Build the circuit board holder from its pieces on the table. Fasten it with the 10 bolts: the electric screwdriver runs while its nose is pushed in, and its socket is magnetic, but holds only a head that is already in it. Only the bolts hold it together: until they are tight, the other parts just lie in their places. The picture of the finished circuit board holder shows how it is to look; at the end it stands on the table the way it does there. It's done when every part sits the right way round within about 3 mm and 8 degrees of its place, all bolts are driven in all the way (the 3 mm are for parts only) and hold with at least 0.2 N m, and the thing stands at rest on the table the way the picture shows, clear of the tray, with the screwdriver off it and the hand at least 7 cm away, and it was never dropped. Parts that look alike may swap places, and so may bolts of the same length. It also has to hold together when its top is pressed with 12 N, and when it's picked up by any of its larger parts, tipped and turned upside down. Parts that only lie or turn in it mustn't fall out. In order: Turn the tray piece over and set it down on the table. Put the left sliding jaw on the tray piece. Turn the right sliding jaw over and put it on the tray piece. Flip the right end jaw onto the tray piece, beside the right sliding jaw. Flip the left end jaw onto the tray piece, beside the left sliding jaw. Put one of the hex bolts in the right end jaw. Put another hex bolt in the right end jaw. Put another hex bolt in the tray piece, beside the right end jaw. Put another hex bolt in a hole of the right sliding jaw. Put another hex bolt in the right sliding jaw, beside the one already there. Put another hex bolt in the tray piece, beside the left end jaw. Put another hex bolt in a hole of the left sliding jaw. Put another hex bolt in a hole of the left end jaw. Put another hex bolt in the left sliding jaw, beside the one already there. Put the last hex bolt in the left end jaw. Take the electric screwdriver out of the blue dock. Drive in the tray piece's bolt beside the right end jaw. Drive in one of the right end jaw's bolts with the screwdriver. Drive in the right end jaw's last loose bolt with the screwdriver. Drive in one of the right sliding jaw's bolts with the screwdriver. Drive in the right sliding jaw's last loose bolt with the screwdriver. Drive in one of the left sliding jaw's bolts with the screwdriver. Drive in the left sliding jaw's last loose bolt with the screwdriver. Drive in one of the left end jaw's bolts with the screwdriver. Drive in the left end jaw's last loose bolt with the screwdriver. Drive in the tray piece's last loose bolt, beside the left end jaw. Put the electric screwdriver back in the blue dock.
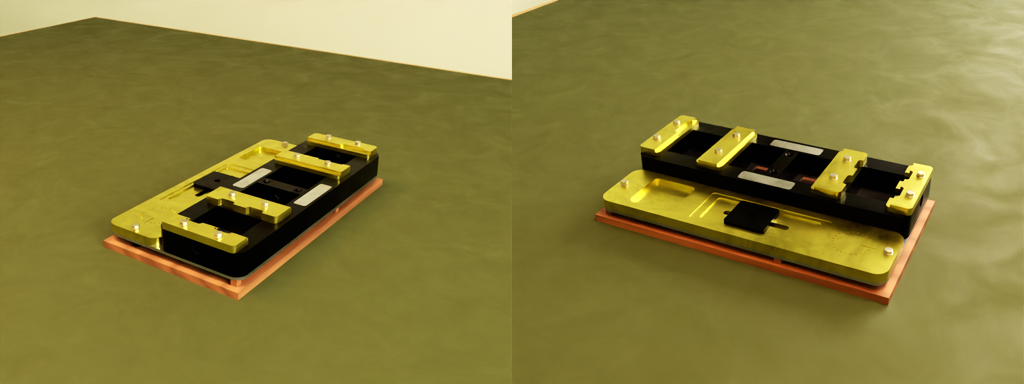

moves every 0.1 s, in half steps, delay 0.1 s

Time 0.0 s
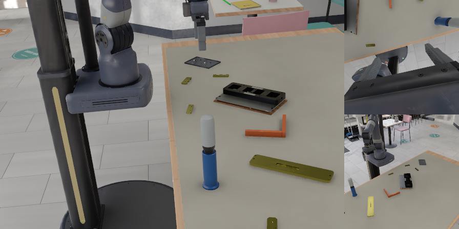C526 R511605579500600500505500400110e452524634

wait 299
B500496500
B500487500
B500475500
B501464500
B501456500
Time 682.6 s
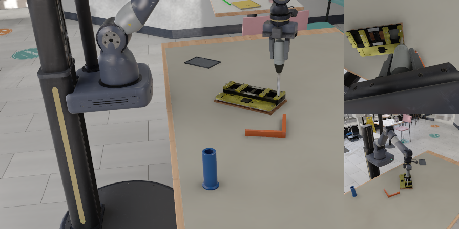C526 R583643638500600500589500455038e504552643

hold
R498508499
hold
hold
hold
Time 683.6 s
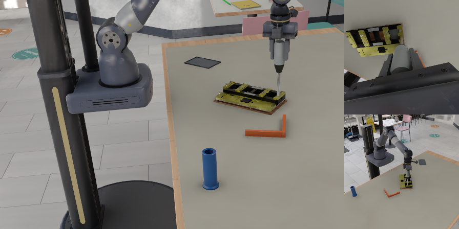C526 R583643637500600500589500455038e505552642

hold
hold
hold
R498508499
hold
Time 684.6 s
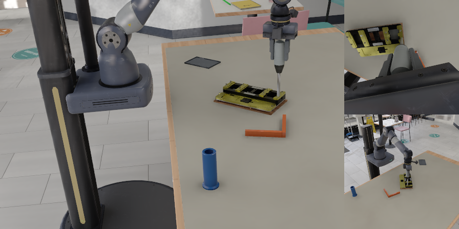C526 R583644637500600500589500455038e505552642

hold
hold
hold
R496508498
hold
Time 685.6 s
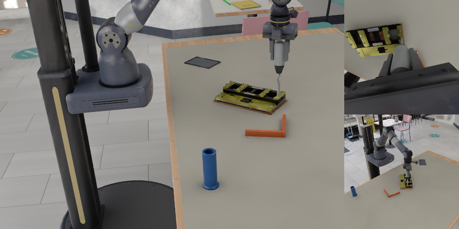C526 R583644637500600500589500455038e505552642

hold
hold
hold
hold
hold
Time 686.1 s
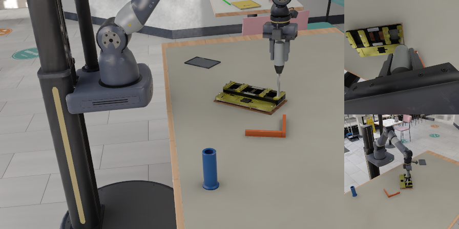C526 R583644637500600500589500455038e505552642

hold
hold
hold
hold
hold
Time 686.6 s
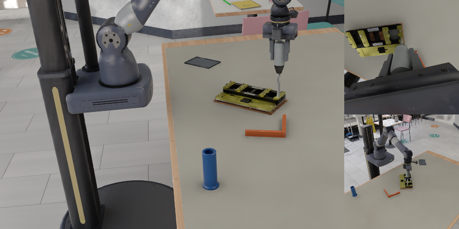C526 R583644637500600500589500455038e505552642

hold
hold
hold
hold
R498500499
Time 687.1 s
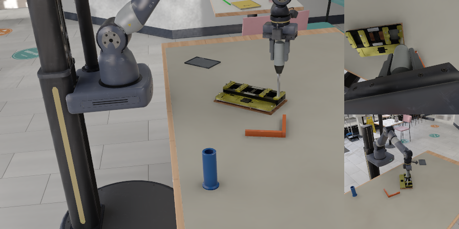C526 R583644637500600500589500455038e505552642

R498492499
R500480504
R507466513
R516462526
R523480534
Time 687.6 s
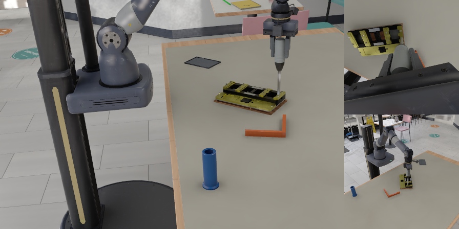C526 R584639639500600500589500455038e505552644

R521494533
R515500523
R508500511
R501504503
R497502501
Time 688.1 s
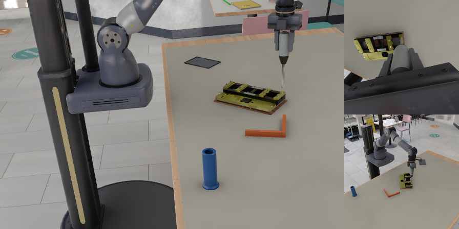C526 R589639646500600500589500455038e507555646

hold
R498496499
hold
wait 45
R496498498
R496498495
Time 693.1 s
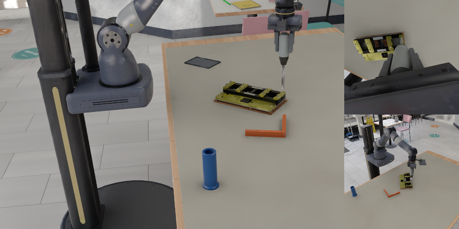C526 R588640646500600500589500455038e507555646

R495498493
R494498490
R493498492
R495498493
hold
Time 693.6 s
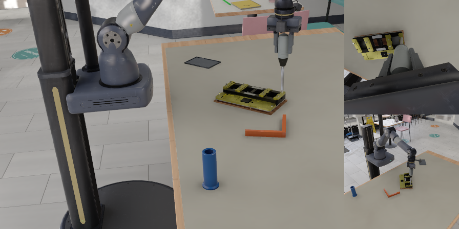C526 R587640644500600500589500455038e507554646

R496500498
R498502499
R498500499
R498498499
R498498499
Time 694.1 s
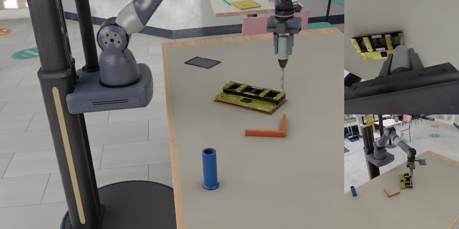C526 R587641644500600500589500455038e507555645

hold
R498498499
R498500499
R498504499
R498506499
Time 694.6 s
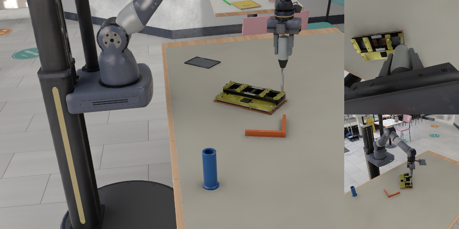C526 R587641644500600500589500455038e507555645

R498508499
R498510499
R498512499
R497510501
hold
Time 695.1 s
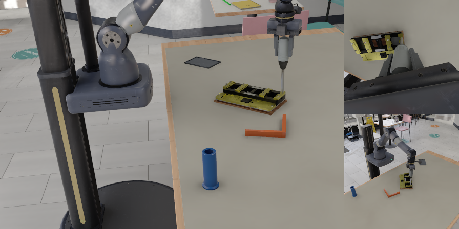C526 R588643644500600500589500455038e508556645

hold
R498508499
hold
hold
hold
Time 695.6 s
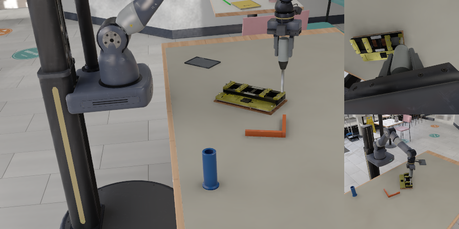C526 R588643644500600500589500455038e508556645

hold
hold
hold
hold
hold
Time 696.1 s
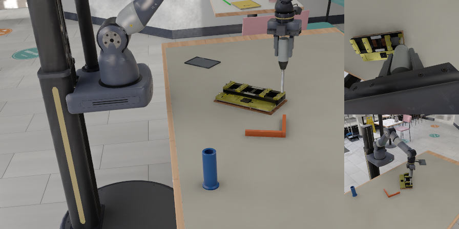C526 R588643644500600500589500455038e508556645

hold
hold
R498508499
hold
hold
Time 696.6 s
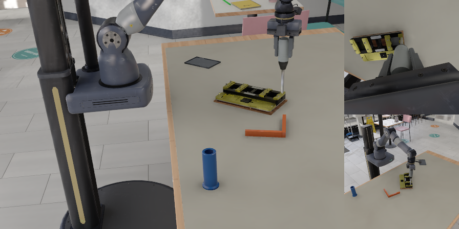C526 R588643644500600500589500455038e508556645

hold
hold
hold
R498508499
hold
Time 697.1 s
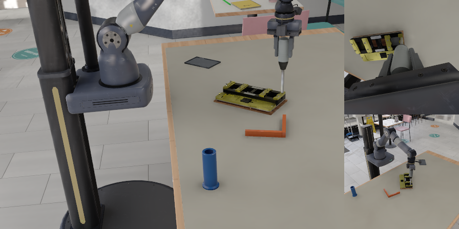C526 R588643644500600500589500455038e508556645

hold
R496508498
hold
hold
hold
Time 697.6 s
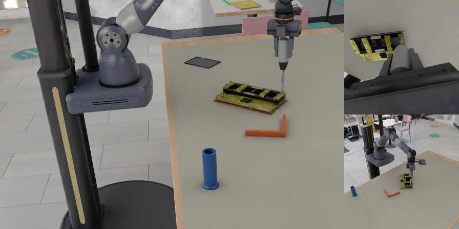C526 R588644644500600500589500455038e508556645

hold
hold
hold
R498508499
hold
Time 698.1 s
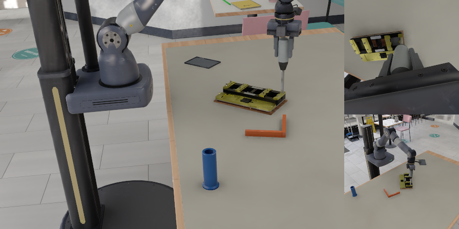C526 R588644644500600500589500455038e508556645

hold
hold
hold
hold
R498508499
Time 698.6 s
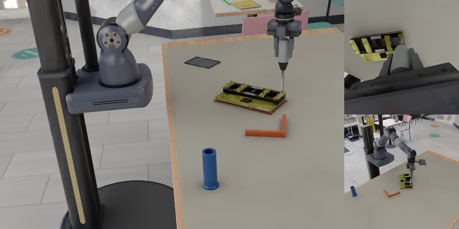C526 R588644644500600500589500455038e508556645

hold
hold
hold
R496508498
hold
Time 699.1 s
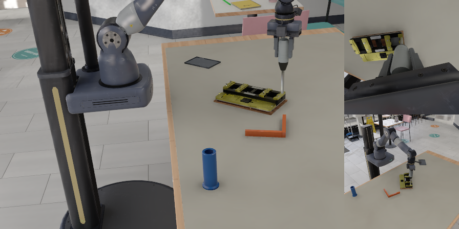C526 R588644644500600500589500455038e508556645

hold
hold
hold
hold
hold
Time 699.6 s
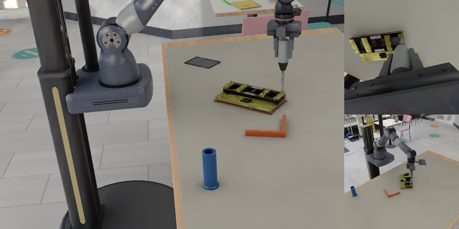C526 R588644644500600500589500455038e508556645

hold
hold
hold
hold
hold
hold
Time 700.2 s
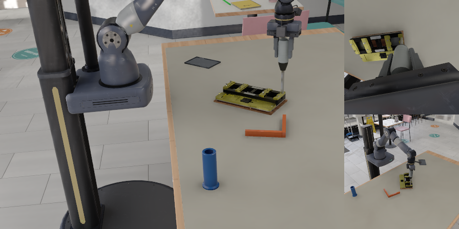C526 R588644644500600500589500455038e508556645

hold
hold
hold
hold
hold
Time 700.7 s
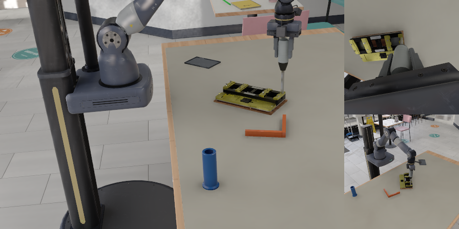C526 R588644644500600500589500455038e508556645

hold
hold
hold
hold
hold
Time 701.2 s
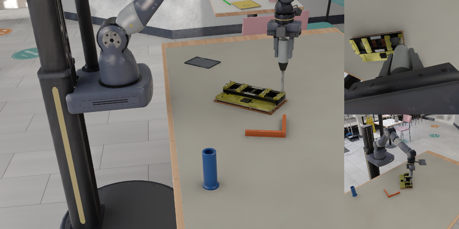C526 R588644644500600500589500455038e508556645

hold
hold
hold
hold
hold
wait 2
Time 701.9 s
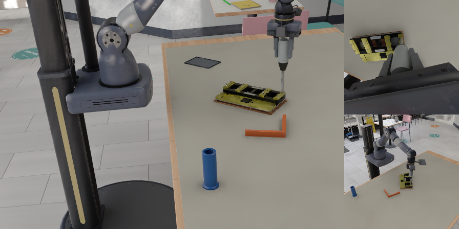C526 R588644644500600500589500455038e508556645

hold
hold
hold
hold
hold
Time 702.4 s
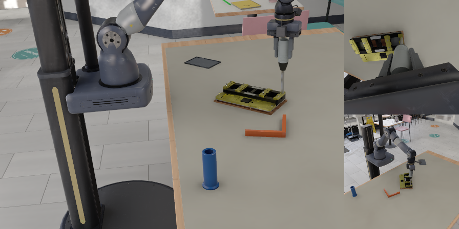C526 R588644644500600500589500455038e508556645

hold
hold
hold
hold
hold
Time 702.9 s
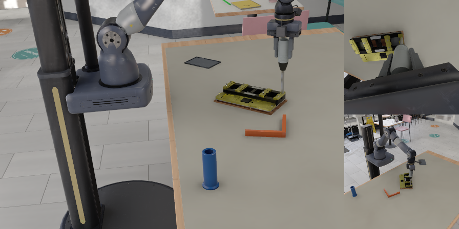C526 R588644644500600500589500455038e508556645

hold
hold
hold
hold
hold
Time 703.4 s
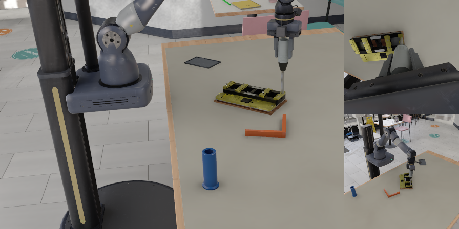C526 R588644644500600500589500455038e508556645

hold
hold
hold
hold
hold
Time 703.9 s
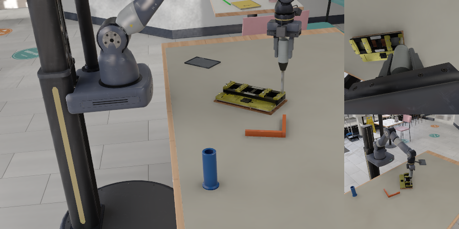C526 R588644644500600500589500455038e508556645

hold
hold
hold
hold
hold
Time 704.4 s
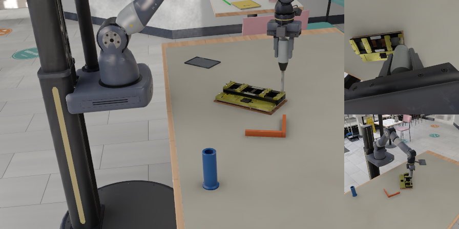C526 R588644644500600500589500455038e508556645

hold
hold
hold
hold
hold
hold
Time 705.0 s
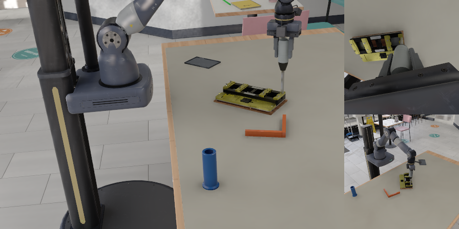C526 R588644644500600500589500455038e508556645

hold
hold
hold
hold
hold
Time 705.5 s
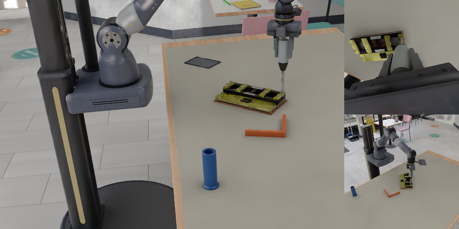C526 R588644644500600500589500455038e508556645

hold
hold
hold
hold
R498502499
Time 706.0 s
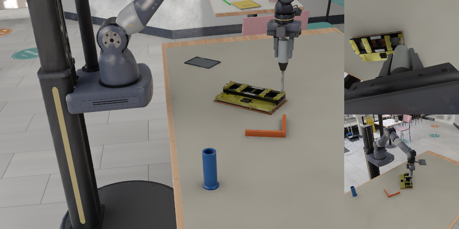C526 R588644644500600500589500455038e508556645

R497494501
R496480503
R494460504
R481446515
R461460536
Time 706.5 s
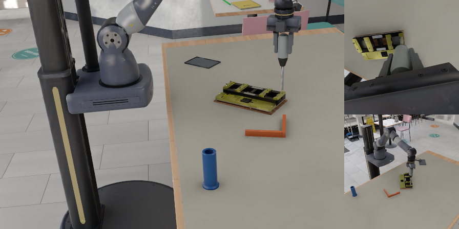C526 R586637645500600500589500455038e505552646

R450482549
R456498542
R467510528
R482514513
R491512504
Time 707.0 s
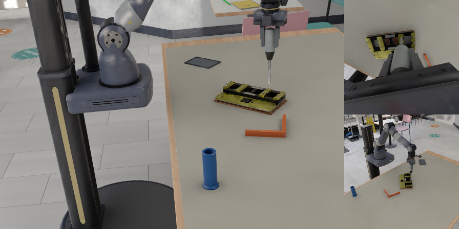C526 R576638655500600500589500455038e498546650

R497508501
R497504501
R498500499
hold
hold
hold
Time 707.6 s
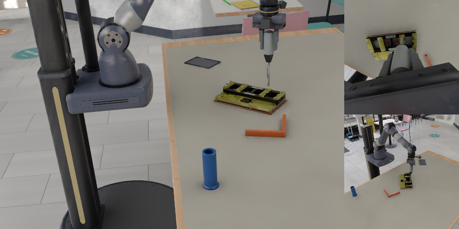C526 R576639655500600500589500455038e499546650

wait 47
R496498495
R496500491
R494498490
R495498493
R496498494
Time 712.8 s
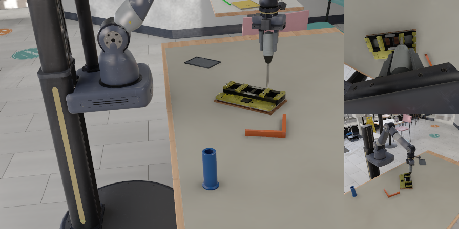C526 R576640653500600500589500455038e499546650

hold
R497500496
hold
R498500499
R498500499
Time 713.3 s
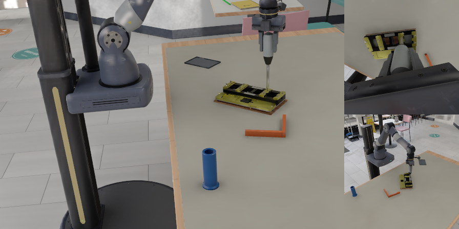C526 R576641653500600500589500455038e499546650

hold
R498498499
R498498499
R498498499
R496498498
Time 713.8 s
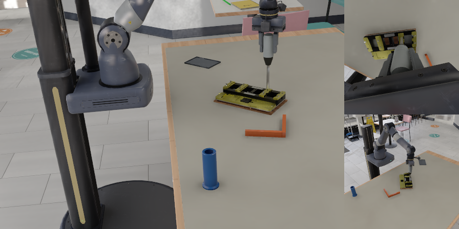C526 R576641653500600500589500455038e499546650

hold
R498500499
hold
hold
hold
